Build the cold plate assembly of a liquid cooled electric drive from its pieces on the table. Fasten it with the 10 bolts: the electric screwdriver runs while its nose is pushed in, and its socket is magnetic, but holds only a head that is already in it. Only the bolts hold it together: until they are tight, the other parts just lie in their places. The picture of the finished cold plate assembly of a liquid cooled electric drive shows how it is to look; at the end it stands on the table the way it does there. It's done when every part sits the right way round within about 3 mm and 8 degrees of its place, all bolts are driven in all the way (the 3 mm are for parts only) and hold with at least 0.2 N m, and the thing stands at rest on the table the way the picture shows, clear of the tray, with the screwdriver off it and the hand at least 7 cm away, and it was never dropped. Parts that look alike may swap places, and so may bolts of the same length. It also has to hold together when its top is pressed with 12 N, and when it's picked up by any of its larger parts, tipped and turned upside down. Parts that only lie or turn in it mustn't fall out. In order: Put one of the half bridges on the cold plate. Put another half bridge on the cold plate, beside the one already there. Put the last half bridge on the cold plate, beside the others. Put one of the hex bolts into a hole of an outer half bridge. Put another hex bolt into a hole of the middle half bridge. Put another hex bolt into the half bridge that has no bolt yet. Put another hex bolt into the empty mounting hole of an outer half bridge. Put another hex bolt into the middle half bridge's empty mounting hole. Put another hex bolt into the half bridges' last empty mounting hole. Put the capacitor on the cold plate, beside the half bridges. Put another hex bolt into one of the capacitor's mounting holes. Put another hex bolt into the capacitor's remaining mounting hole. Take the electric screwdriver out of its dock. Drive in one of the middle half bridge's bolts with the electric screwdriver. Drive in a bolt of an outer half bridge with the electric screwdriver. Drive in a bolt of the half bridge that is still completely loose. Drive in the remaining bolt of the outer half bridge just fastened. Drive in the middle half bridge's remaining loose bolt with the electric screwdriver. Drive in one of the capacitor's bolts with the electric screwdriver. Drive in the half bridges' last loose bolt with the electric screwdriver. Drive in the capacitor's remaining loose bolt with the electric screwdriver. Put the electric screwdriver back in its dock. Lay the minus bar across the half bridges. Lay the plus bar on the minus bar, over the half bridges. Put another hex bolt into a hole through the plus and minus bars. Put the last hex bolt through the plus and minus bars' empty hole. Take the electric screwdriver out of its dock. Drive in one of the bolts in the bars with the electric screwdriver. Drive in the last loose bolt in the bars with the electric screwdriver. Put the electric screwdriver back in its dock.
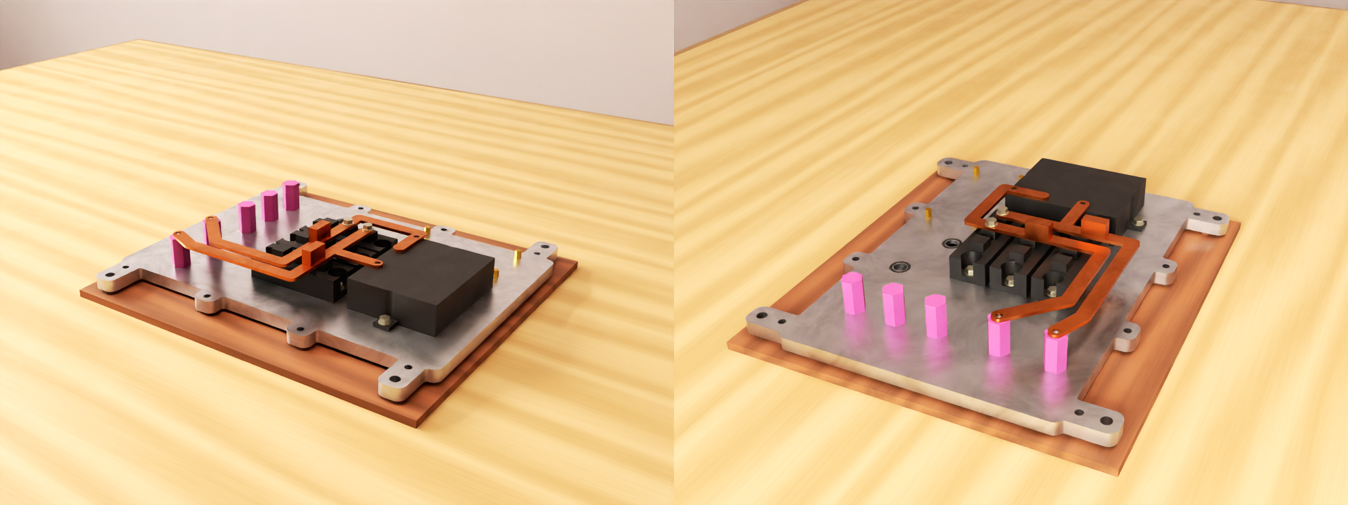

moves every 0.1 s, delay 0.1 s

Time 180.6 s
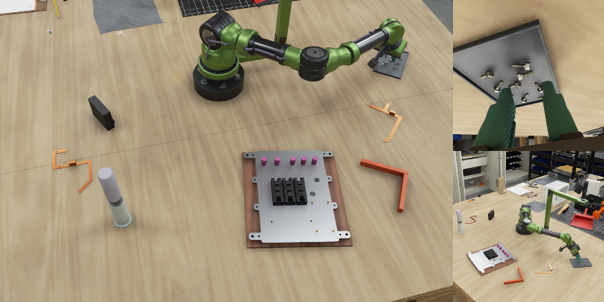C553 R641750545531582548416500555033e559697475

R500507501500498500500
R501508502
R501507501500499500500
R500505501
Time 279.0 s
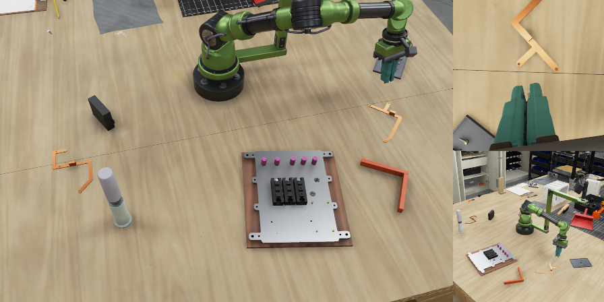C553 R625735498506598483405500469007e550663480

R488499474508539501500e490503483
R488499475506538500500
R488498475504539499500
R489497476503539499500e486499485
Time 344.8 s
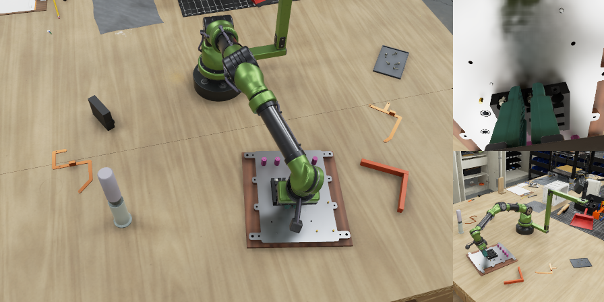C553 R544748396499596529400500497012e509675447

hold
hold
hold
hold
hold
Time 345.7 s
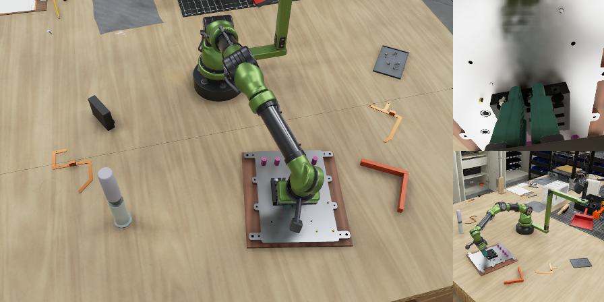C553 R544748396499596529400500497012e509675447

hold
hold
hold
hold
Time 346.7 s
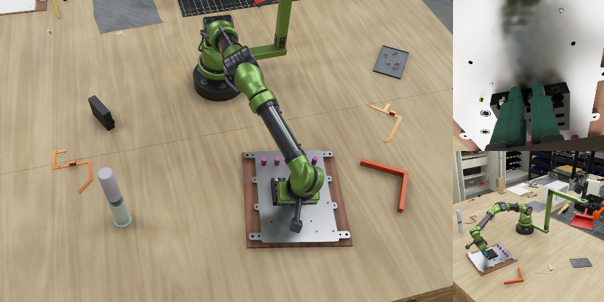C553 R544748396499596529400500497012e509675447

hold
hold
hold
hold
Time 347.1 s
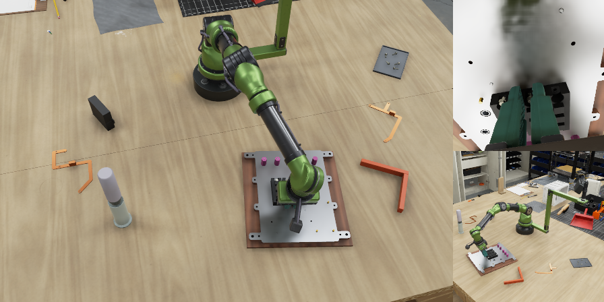C553 R544748396499596529400500497012e509675447

hold
hold
hold
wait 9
R500498500
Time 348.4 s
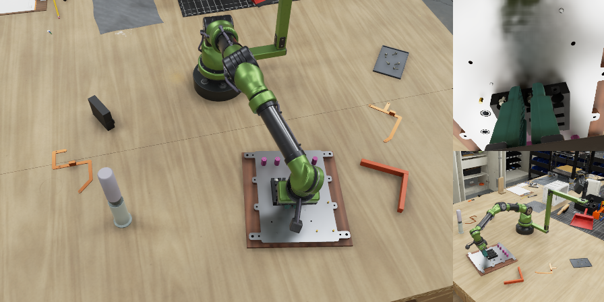C553 R544748396499596529400500497012e509675447

R500494501
R503489505500496500500
R507485510501490500500
R511482517500483500500
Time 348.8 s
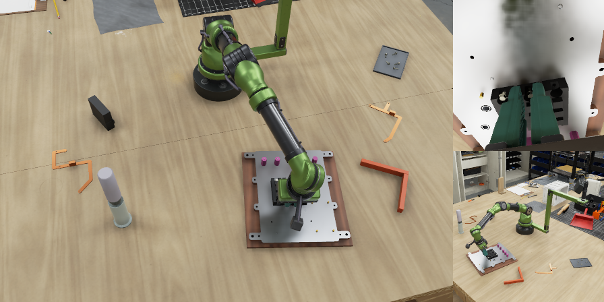C553 R544746397498596529400500495012e510673448

R514481524500477500503
R518482531500470500500
R521484536501465501506
R523486539501462501500
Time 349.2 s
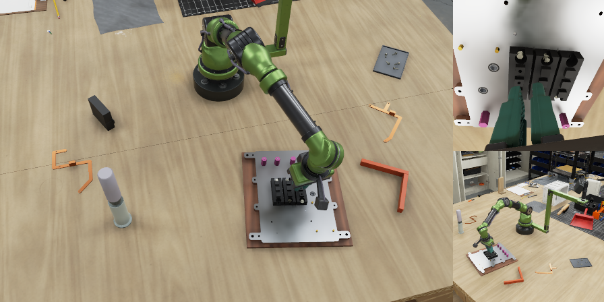C553 R551737409487596526410500456017e514661455

R524489540501461500504
R525490540500461500500
R525490539500461501504
R525490538500461501500
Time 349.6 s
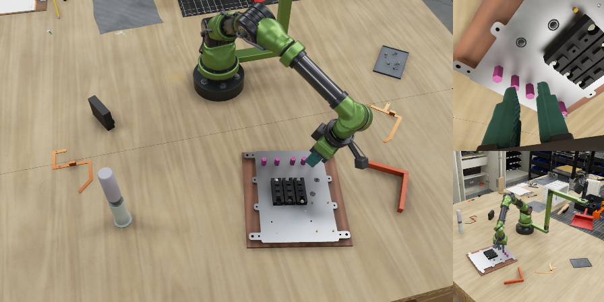C553 R562732426474595515449500414026e520652465

R525491537501462500504e508487517
R525492536501462500500
R526494537500461501500
R527496537500461500500
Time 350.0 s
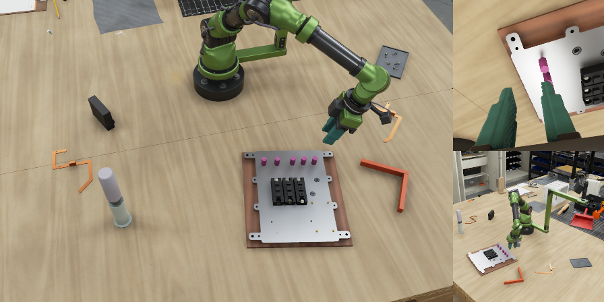C553 R572729442469595498505500400030e524647473

R528497537500462500503e509494514
R528499537500462500500
R528500538500462500500
R529500539500461500500
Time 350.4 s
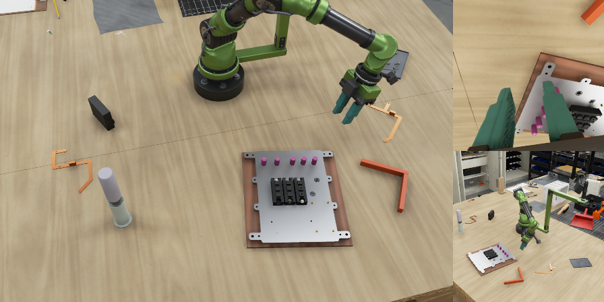C553 R583728456473595483553500415033e527645478

R530500539500461500500e511500511
R529501538499462500500
R528503538499462500500
R529503540500461500500
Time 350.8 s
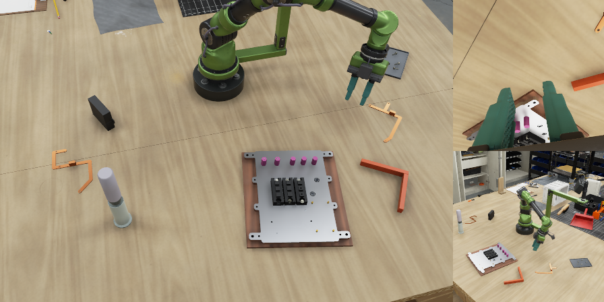C553 R595728472487595470591500459033e531644483

R529503542500461500500e512505506
R530504541500462500500
R530506540500462500500
R530507540500461499500
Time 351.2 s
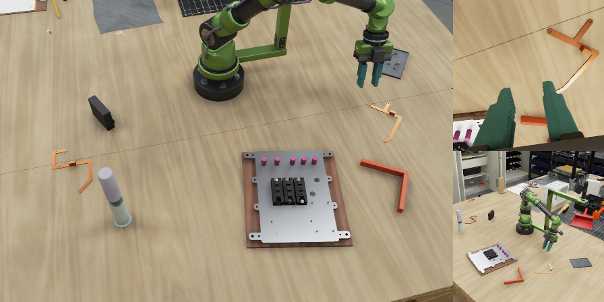C553 R608730490505594467599501516033e537646486

R530507541500461499500
R530508542500461499500e517515502
R529509542500461499500
R528510543500461499500
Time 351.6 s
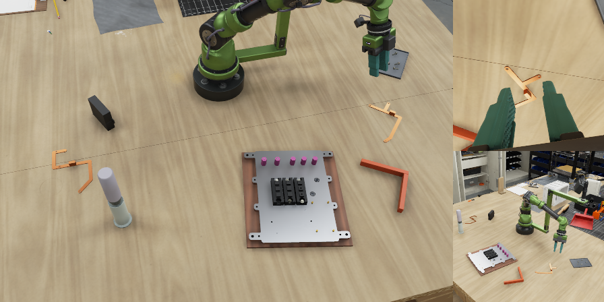C553 R621733507522594475574501568033e544651488

R527512544500462499500
R526514544500462499500
R526515544500462499500e523529505
R523516540500465499500
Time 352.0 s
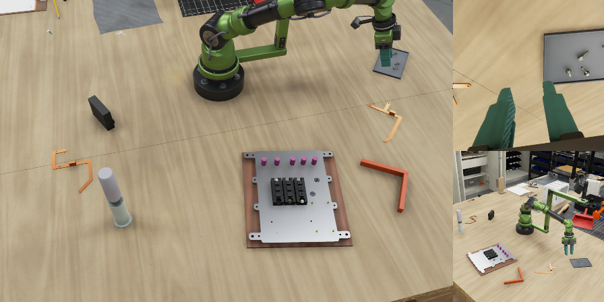C553 R634739529533594494518500598033e555662491

R519519533500469499500
R515519525500476500500
R511517518500483500500
R507513511500490499500
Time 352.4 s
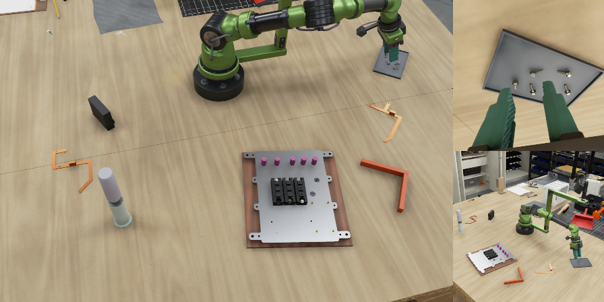C553 R642747542533594508476500597033e562673495

R504510505
R502506501500499500500
hold
hold
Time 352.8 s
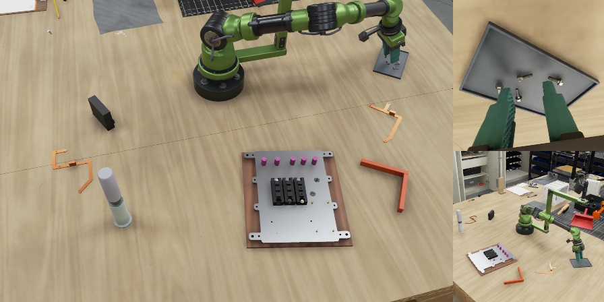C553 R644750544533594510470501595033e564675496

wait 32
R500500500500500500496
R500501500
R501503500501500500490
R502505500
R502507500500501500489
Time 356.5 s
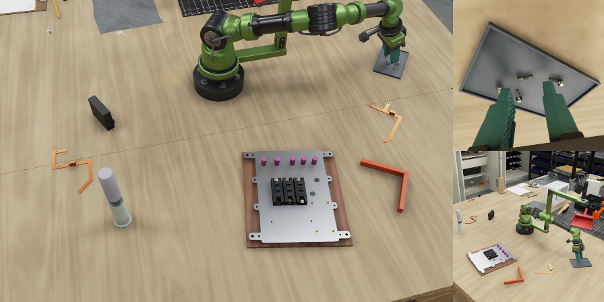C553 R644751544533594510470500595026e564676495

R501508500
R501508500
R501506500
R500503501
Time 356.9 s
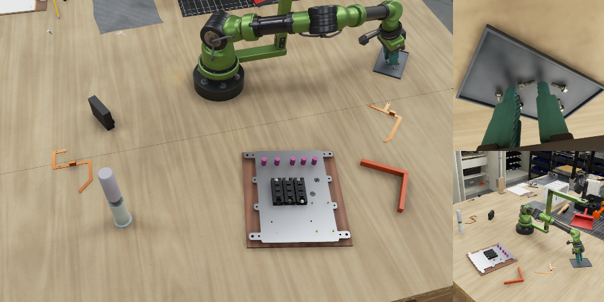C553 R645754544533594510471500596022e565677496

R500501501
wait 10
R500501500500500500491
hold
hold
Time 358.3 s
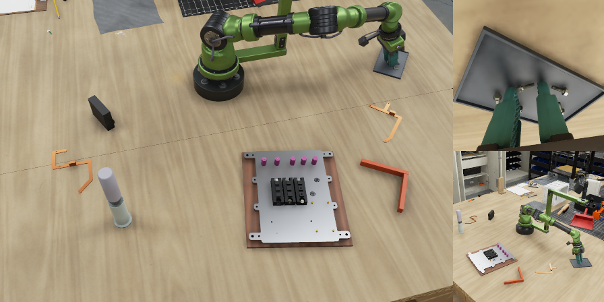C553 R645755544533594510471500596022e565678496

hold
hold
R500500500500500500493
R500500500500500500493
R500500500500500500504
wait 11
R500498500
R499496500500501500500
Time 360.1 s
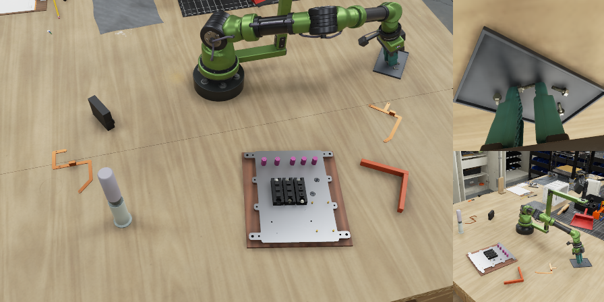C553 R645755544533594510471500596018e565678496

R498493499500506500500
R495493496500514500500e497492501
R492495495500522500500
R490499494500528500500
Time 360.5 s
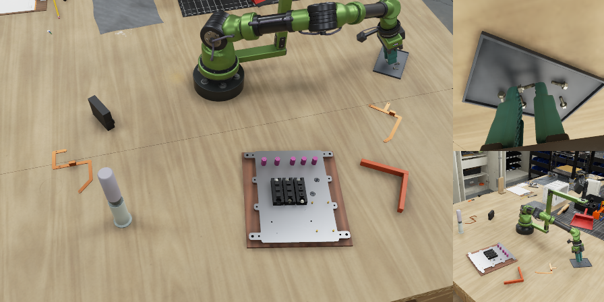C553 R643752543534594504490500599018e564674497

R491503495500526500500
R494506496500517500500
R497507499500507501500
R499506499500502501500
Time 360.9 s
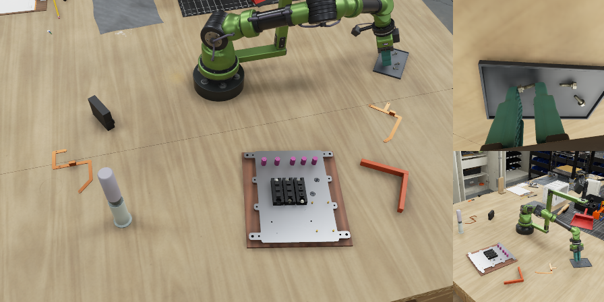C553 R640754541534594494516500599018e563671500

R500504500
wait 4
R500500500500500500515
R500500500500500500506
hold
hold
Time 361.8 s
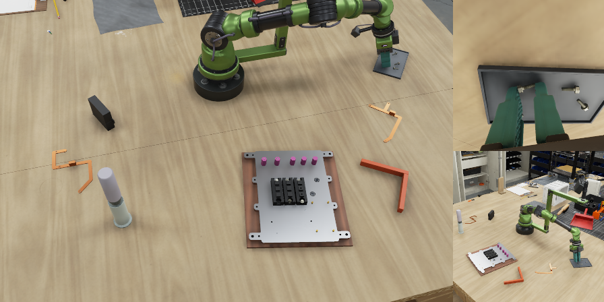C553 R640755541533594494516500599018e564672500

hold
hold
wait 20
R500498500
R499495500501501500500
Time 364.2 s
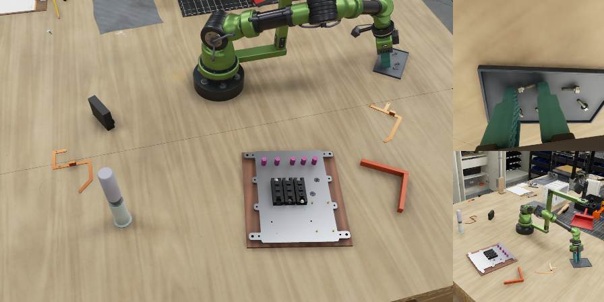C553 R640755541533594494516500599024e564672500

R495491499501504503500
R490489497501507507500
R484488495503512511500
R477490494505517516500
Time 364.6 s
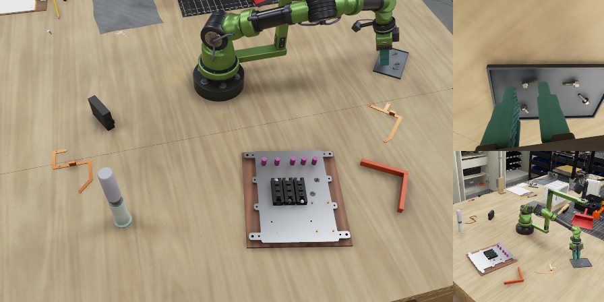C553 R637751540527596494524500597024e563670500

R473492493508523520500e501504495
R472496495511526523500
R475499496515528524500
R480498498517529523500
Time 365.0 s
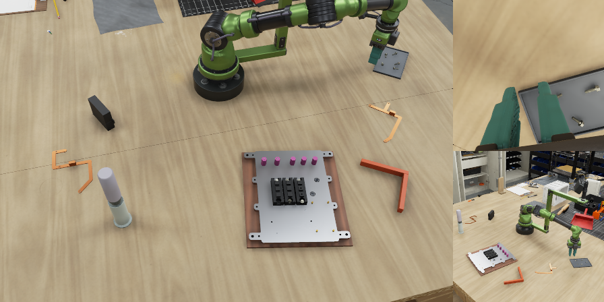C553 R624748538492599507560499580024e563673497

R487497499519529520500
R493497502521528518500
R500497502524528516500e497527470
R507496503525529513500
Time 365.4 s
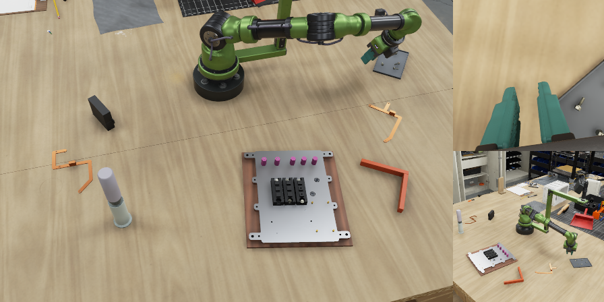C553 R621747539477586545588500547024e563682487

R514496503526529510500
R520495503527528507500
R523497502526527504500
R524501502523524501500e487537475
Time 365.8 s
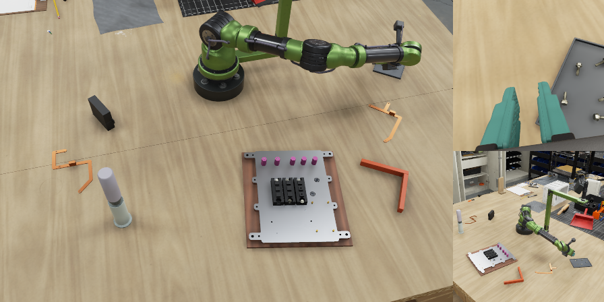C553 R629745540494560580600500507024e558695474

R522505501518519499500
R517507500513514499500
R511508500508509499500
R506508500
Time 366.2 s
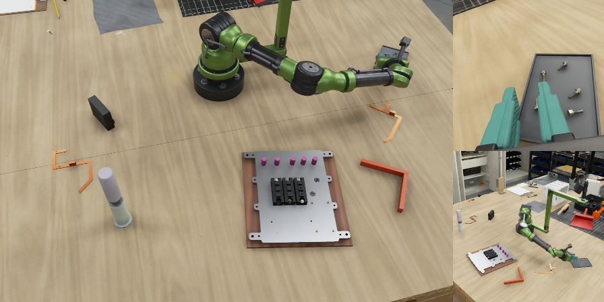C553 R636748540514542590599501485024e555707469

R502506501501501499500
hold
hold
hold
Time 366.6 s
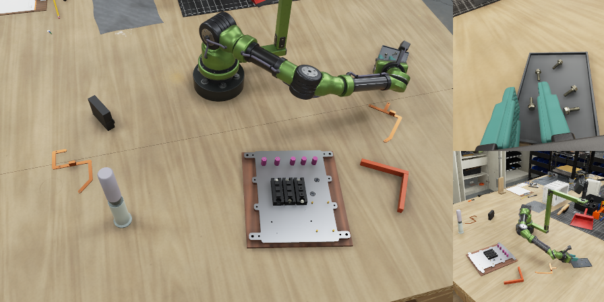C553 R637749540515541590599500484024e555708469

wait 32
R500501500500500500495
R500502500
R501503501500501500489
R501505503
R500506503500501500500
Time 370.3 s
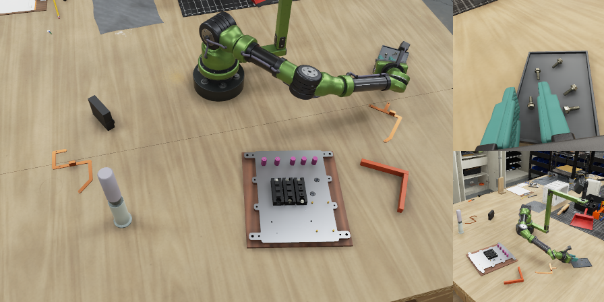C553 R637750540515541590599500483024e555708469

R499506501500501500500
R500505500
R500503500
R500502500
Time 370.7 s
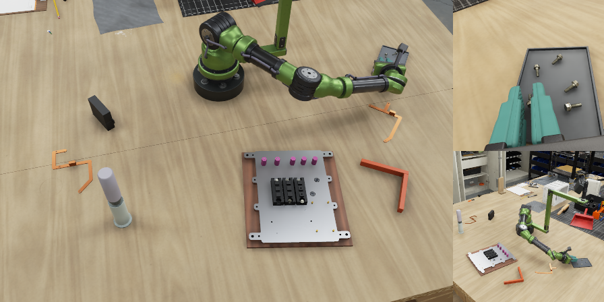C553 R637752541517541590598500482013e555710469

hold
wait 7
R500500500500500500488
hold
hold
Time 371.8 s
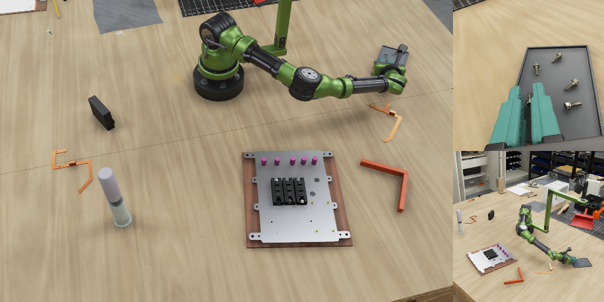C553 R637753541517541590598500482013e555710469

hold
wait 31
R500499500
R500496500
R499492499
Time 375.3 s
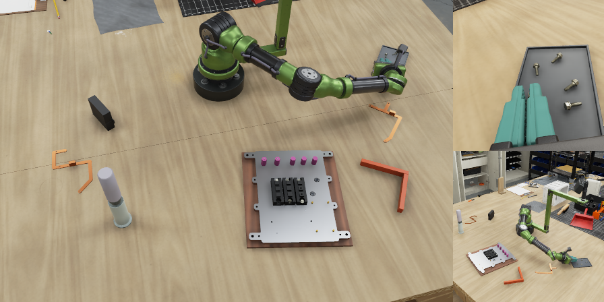C553 R637753541516541590598500482006e555710469

R496487495498500501500
R493483489495500501500
R487481481492500501500
R482480473489500502500e483468483
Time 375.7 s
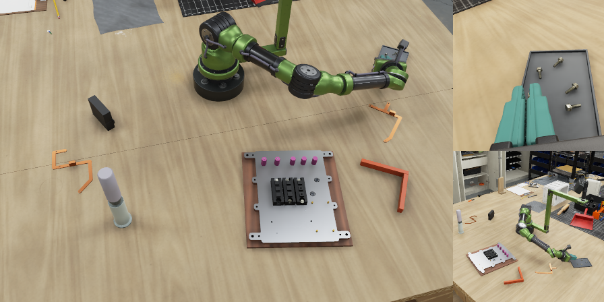C553 R635746538516545588598500482006e551701465

R477480465485500503500
R472481460482500504500
R470485456479501505500
R471488453476504506500
